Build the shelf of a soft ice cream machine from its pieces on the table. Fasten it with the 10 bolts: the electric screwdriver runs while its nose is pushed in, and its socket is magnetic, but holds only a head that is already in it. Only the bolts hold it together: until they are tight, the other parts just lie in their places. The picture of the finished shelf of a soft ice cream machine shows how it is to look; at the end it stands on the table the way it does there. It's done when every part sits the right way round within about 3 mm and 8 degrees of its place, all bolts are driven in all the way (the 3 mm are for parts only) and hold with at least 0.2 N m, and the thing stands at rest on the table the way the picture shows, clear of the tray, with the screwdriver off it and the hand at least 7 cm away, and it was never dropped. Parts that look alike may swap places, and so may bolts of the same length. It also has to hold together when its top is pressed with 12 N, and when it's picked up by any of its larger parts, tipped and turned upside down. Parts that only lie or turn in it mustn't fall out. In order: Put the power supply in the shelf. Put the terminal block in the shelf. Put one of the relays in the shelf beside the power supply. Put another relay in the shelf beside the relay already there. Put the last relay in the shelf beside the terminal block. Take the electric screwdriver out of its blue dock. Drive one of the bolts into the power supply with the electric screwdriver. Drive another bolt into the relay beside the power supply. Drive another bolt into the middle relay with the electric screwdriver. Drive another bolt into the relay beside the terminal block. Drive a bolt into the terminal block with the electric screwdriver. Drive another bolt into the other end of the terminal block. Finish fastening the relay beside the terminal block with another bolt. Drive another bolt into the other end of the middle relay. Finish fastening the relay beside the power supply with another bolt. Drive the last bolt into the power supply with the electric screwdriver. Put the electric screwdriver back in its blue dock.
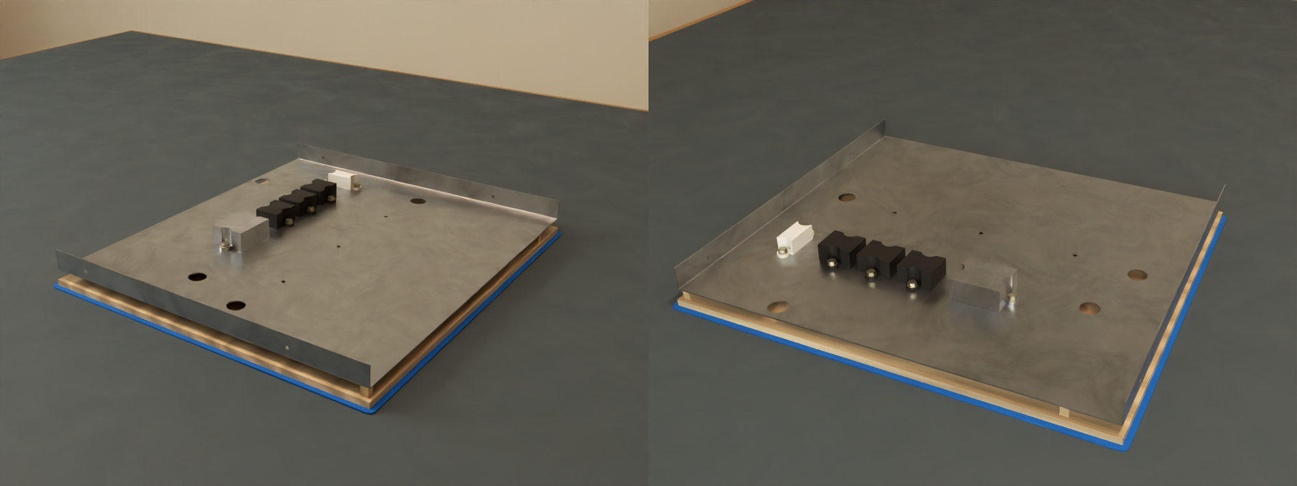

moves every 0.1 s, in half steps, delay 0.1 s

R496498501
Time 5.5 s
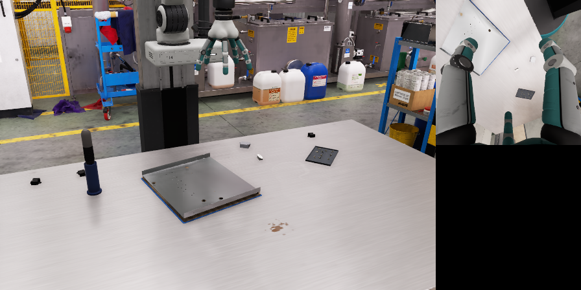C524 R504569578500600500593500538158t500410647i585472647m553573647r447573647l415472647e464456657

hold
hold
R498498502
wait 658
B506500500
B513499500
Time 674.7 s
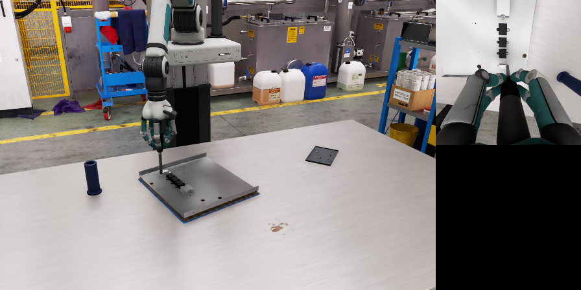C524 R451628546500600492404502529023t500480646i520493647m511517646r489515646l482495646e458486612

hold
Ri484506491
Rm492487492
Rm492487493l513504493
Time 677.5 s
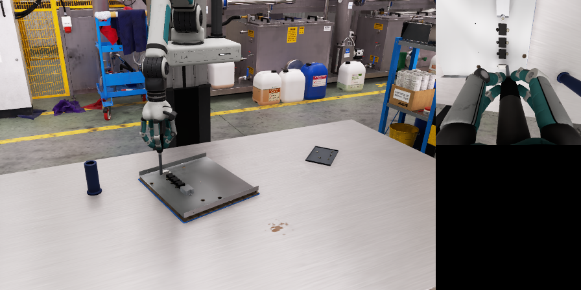C524 R451629546501600492404503529027t500478647i522491647m513518646r488517646l480495646e458486612

Rt500496500m502503500r497503500l496498500
Rr498503500
Ri501500500m501501500r498502500
Ri500501500l498499501
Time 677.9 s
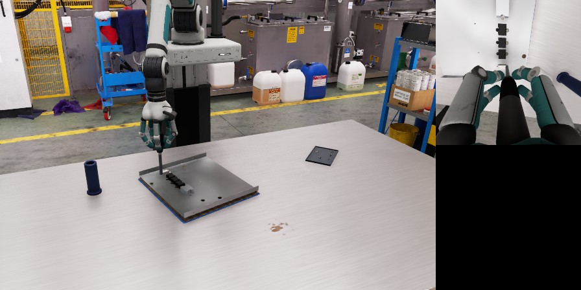C524 R451629546500600492404503529035t500474647i525490647m515521646r486520646l477494646e458486612

R499528504l499499501
R497530505r499500501
R497530505i500501500r499500501
Rt500503500i497502500m500499501r500499501l502500500
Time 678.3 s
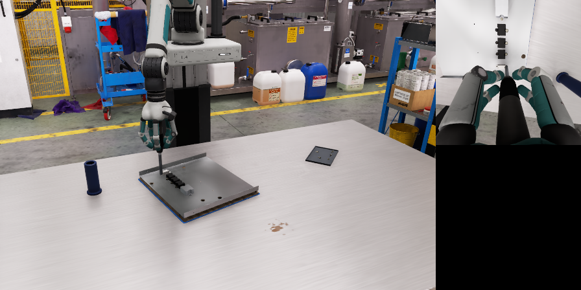C524 R451629545500600492404503529036t500474647i525491647m515521646r485521646l475493647e458486612

R499530506t500505500i495502500m498496501r503496500l505501500
Rt500505500i495502500m495493501
Rt500505500i494502500m497495500r504495500l505501500
Rt500500499i494502500m496495500r503496500l501500500
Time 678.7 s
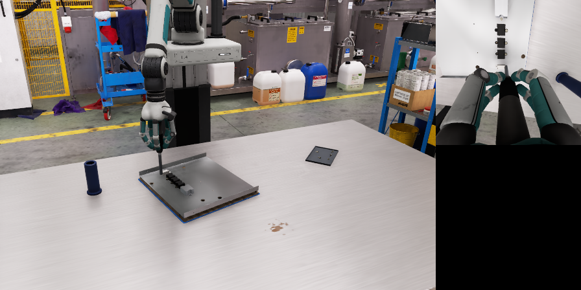C524 R450629545500600492404503529028t500477647i521493647m512517648r487518647l479493647e458487612

Ri499500499m499498499r503495500
Rt500512494i485505491m490487491r508488492l515505492
Rt500525486i469510477m480473476r519475478l531510478
Rt500534476i458514461m474464460r526465461l542514462
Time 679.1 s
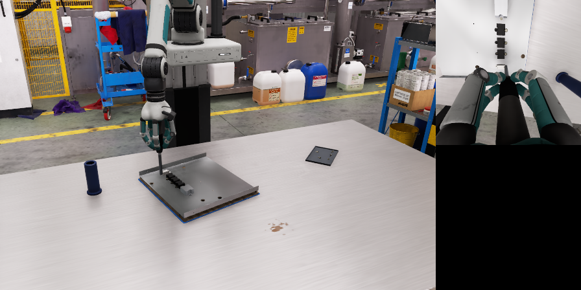C524 R450629545500600492404503529023t500479646i519494647m511515647r489515647l480494646e458487612

Rt500534475i457514460m474464459r525465460l542514461
Rr525465461
Rt500533476
hold
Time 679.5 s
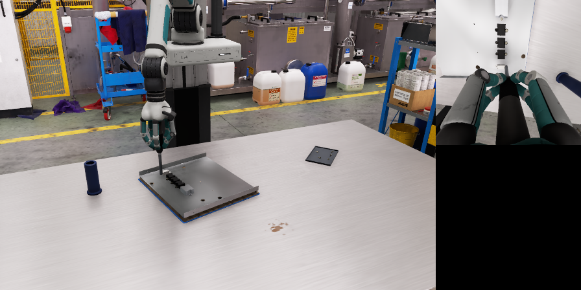C524 R450629545501600492404503529022t500480646i519495646m511515647r489515646l481494646e458487612

hold
R499528506
R499524506
R499518506
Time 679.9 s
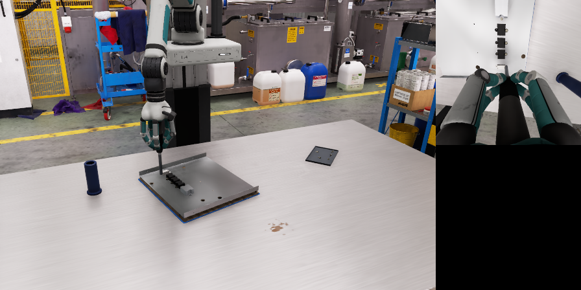C524 R450629545501600492404503529022t500480646i519495646m511515647r489515646l481494646e458487612

R499510506
R499500506
R499488508l541513462
R499478508
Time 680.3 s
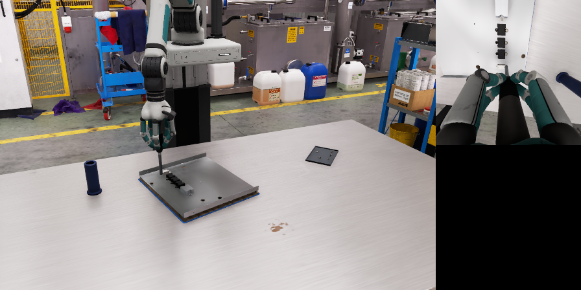C524 R450628545501600492404503529022t500480646i519495647m511515647r489515646l481494646e458485613

R499464508
R499454506
R501460504
R500474500
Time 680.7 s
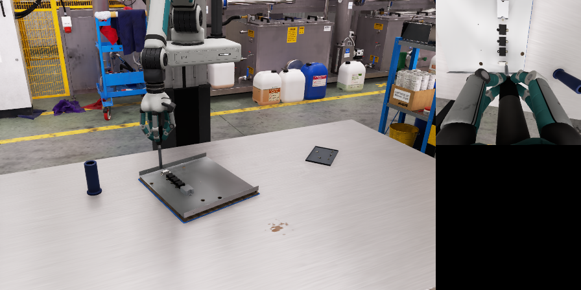C524 R450621546501600493404503529022t500480646i519495647m511515647r489515646l481494646e458482616

hold
R500496500
hold
hold
hold
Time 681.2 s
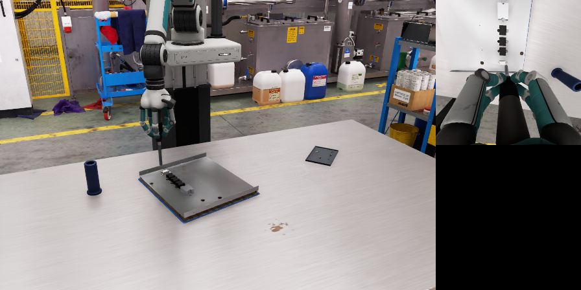C524 R451619546501600493404503529022t500480646i519495647m511515647r489515646l481494646e459480617

hold
hold
hold
hold
hold
hold
hold
hold
Rr525466461
hold
hold
hold
hold
hold
hold
hold
hold
hold
hold
hold
hold
hold
hold
hold
hold
hold
hold
hold
hold
hold
hold
hold
hold
hold
hold
Ri457512460
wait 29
Rm474463459
Ri457513460
hold
hold
hold
hold
hold
hold
hold
hold
hold
hold
hold
hold
hold
hold
hold
Rr524465462
hold
hold
hold
hold
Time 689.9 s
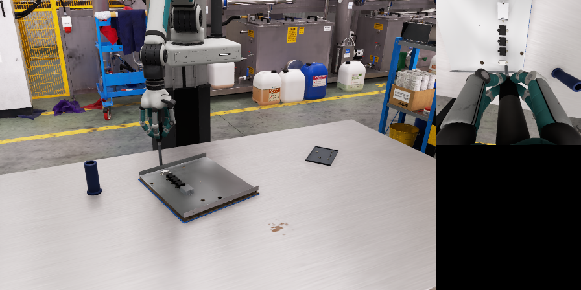C524 R451619546501600493404503529022t500480646i519495647m511515647r489515646l481494646e459480617

Rl541514462
hold
hold
hold
hold
hold
hold
hold
hold
hold
hold
hold
hold
hold
hold
hold
Rl541513462
hold
hold
hold
hold
Rr525466461
hold
hold
Rr525466462
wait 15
R507492505500496500500
R516486509500488500500
R539480515500470500500
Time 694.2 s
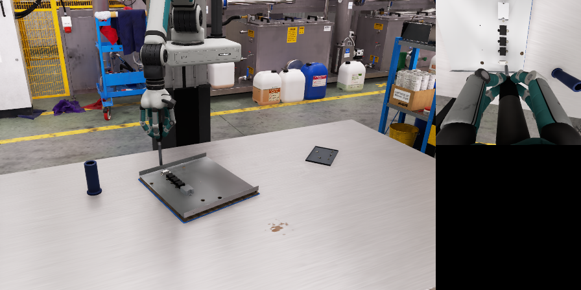C524 R452618546501600493404503527022t500480646i519495647m511515647r489515646l481494646e459479618

R565476523500452500500
R586476529500440500500
R595480530500434500500
R597486532500432500500
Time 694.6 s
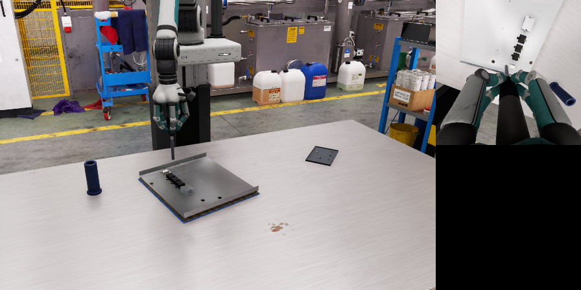C524 R466614551503600494400502490022t500480646i519495647m511515647r489515646l481494646e467475623

R595490532502430500500
R591492535502430500500
R587492535502432498500
R586492536502432498500
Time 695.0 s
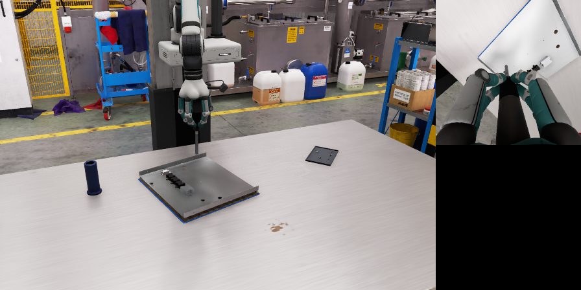C524 R484613557504600496415502447022t500480646i519495647m511515647r489515646l481494646e474473625

R587496535502430498500
R591496535500430498500
R592496537500432498500
R590496537502432498500
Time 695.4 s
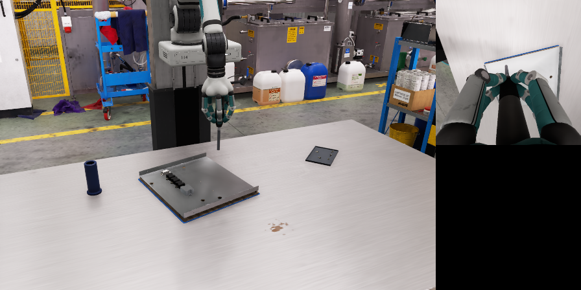C524 R506612565506600500458502409022t500480646i519495647m511515647r489515646l481494646e484472629

R590498537502432498500
R589498535502430500500
R591500533502430500500
R591500531502432498500
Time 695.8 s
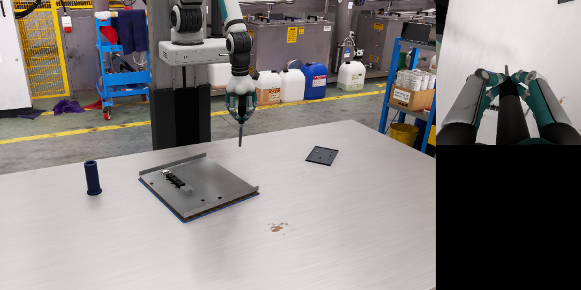C524 R523612572506600503502503400022t500480646i519495647m511515647r489515646l481494646e491473630

R591500531502432498500
R589500533502432498500
R587500535502430498500
R587500535502430498500
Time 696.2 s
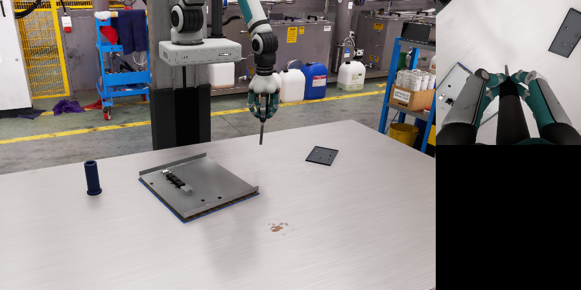C524 R544613578503600507551504414022t500480646i519495647m511515647r489515646l481494646e502476632

R589502531502432498500
R589504531502432498500
R587504533502432498500
R586502536501432496500i457512460
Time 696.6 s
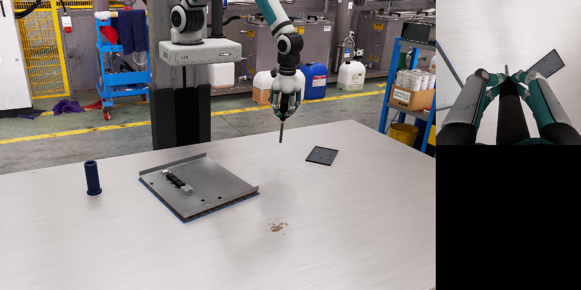C524 R563615585500600509587505450022t500480646i519495647m511515647r489515646l481494646e512482633

R588502537501430496500
R590502537502430498500
R592506537502432498500
R589512533502434498500
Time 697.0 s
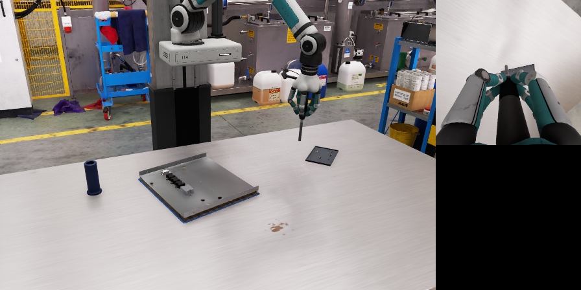C524 R582616593496599509600504500022t500480646i519495647m511515647r489515646l481494646e523489637

R580516528500436498500
R561516522500448498500
R537512516502466498500
R517506507502482498500l541514463
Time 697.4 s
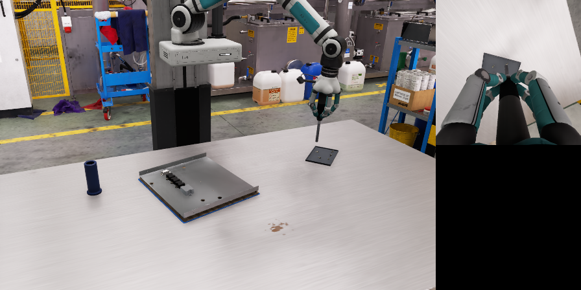C524 R601620599493599508588503547022t500480646i519495647m511515647r489515646l481494646e534501639

R505500503
hold
hold
hold
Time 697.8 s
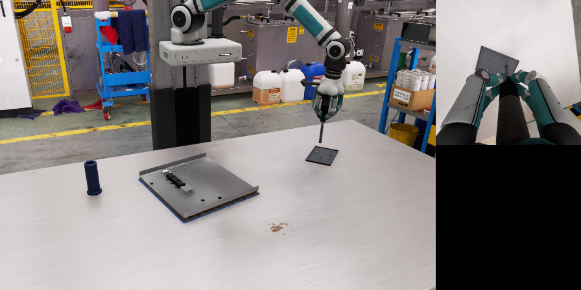C524 R602621599493599508586502551022t500480646i519495647m511515647r489515646l481495646e534502640

hold
hold
hold
hold
hold
hold
hold
hold
hold
Rl541513463
hold
hold
hold
hold
hold
hold
hold
hold
hold
hold
hold
hold
hold
hold
hold
hold
hold
hold
hold
Rr524466462
hold
Rl541513462
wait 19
Ri457512459
hold
hold
hold
hold
hold
hold
hold
hold
hold
hold
hold
hold
hold
hold
hold
hold
hold
Rl541514462
hold
hold
hold
hold
Rm475463458
hold
hold
Rl541513462
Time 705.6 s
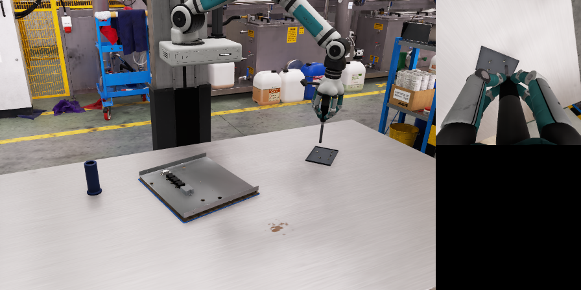C524 R602621599493599508586502551022t500480646i519495647m511515647r489515646l481494646e534501640

hold
Rr524466463
hold
Rt501533476
Rt501533476
Rt501533476
Rt501533476
Rt501533476
Rt501533476
Rt501533476
Rt501533476
Rt501533476
Rt501533476
Rt501533476
R496504499t501533476
R491514495498500498500t501533476
R489526496t501533476
R489532496t501533476
R489528498t501533476
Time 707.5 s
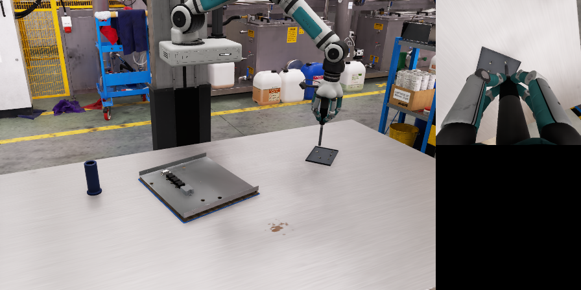C524 R601626598494600507586502551022t500480646i519495647m511515647r489515646l481494646e535504638

R492518501t501533476
R496510503t501533476
R496506503t501533476
R498502511500520500500t501533476
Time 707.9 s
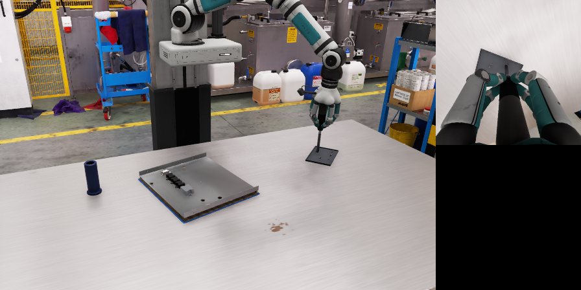C524 R600630598494600507586502551022t500480646i519495647m511515647r489515646l481494646e536506638

R502500522500552500500t501533476
R506500532500578500500t501533476
R510500533500594500500t501533476
R511500527500602500500t501533476
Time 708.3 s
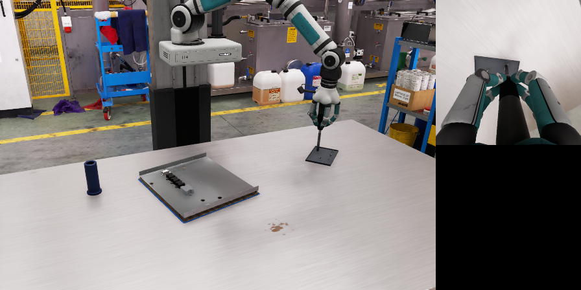C524 R601630602496600508598502520022t500480646i519495646m511515647r489515646l481494646e536504639

R513500516500604500500t501533476
R516500507500604498500t501533476
R519500503500604498500t501533476
R520500498500602498500t501533476
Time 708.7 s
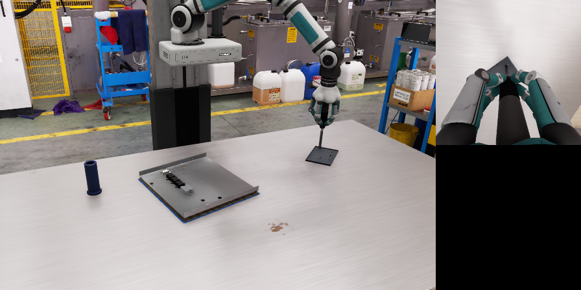C524 R605630606502600508585502447022t500480646i519495646m511515647r489515646l481494646e536502641

R522500496500600498500t501533476
R521502494500598498500t501533476
R521502492500596498500t501533476
R521502494500588498500t501533476
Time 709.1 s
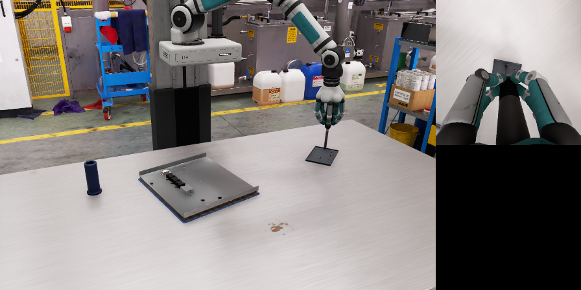C524 R611630604508600503519502402022t500480646i519495646m511515647r489515646l481494646e537504642

R525500494500568498500t501533476
R525498494500544500500t501533476
R522500498500522500500t501533476
R518502501500506498500t501533476
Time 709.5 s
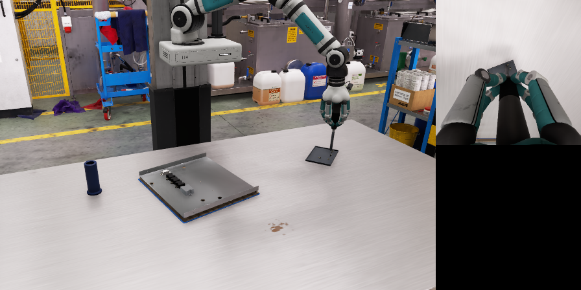C524 R616630603508600500475502403022t500480646i519495646m511515647r489515646l481494646e539507642

R512502500t501533476
R506498499t501533476r525466463
R500492502t501533476
R495488507495500495500t501533476
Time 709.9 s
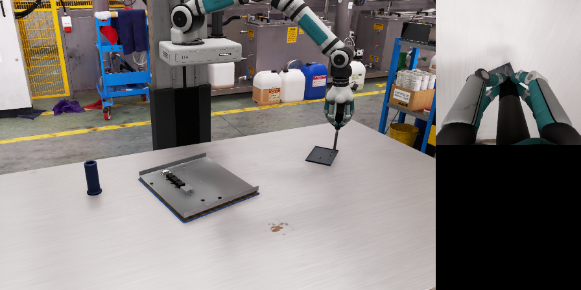C524 R619630603508600500474502404022t500480646i519495646m511515647r489515646l481494646e540509642

R481484520483502485500t501532476
R464486529475502476500t501533476
R450492529476502468500t501533476
R443502524481502463500t501533476
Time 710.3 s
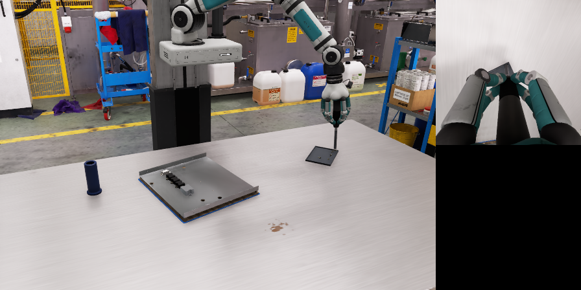C524 R616629606517598489473494404022t500480646i519495646m511515647r489515646l481495646e537499646

R442506518484502458500t501533476
R441510512488502455500t501533476
R443516510494504454500t501532476
R444520504498506454500t501532476
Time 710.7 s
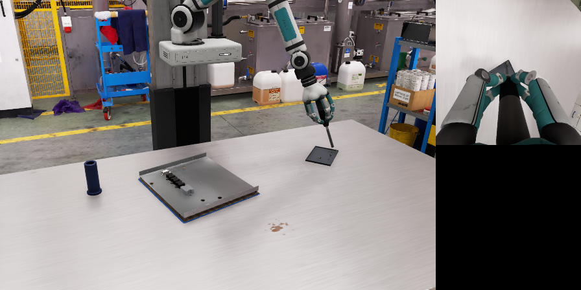C524 R605630610545586478469492405022t500480646i519495646m511515647r489515646l481495646e530488648

R447524501506508452500t501532476
R447528497515510449500t501532476
R450532495521512448500t501532476
R452538492525512449500t501532476
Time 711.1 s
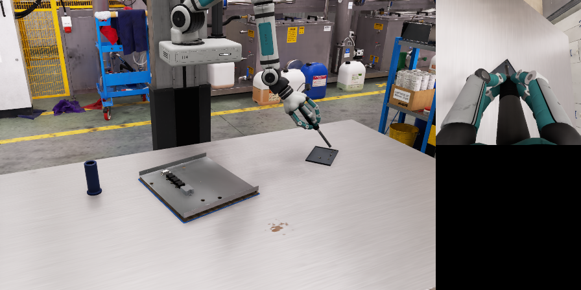C524 R594635610571567477462508408022t500480646i519495646m511515647r489515646l481495646e529494638

R458542491527510448500t501532476
R462540494526508451500t501532477
R471536497520506462500t501532477
R481526497514504473500t501532477
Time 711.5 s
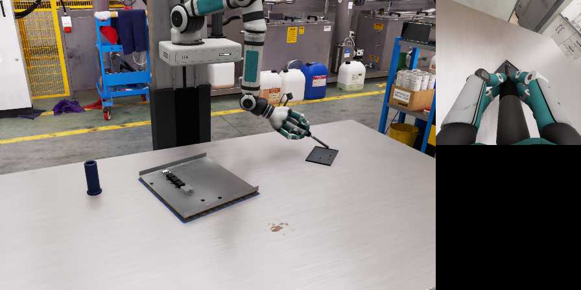C524 R586643608589541481464539415022t500480646i519495646m511515646r489515646l481495646e528516622

R489512498t501532477
R496500499501500496500t501532477
Rt501532477m474463459
Rt501532477
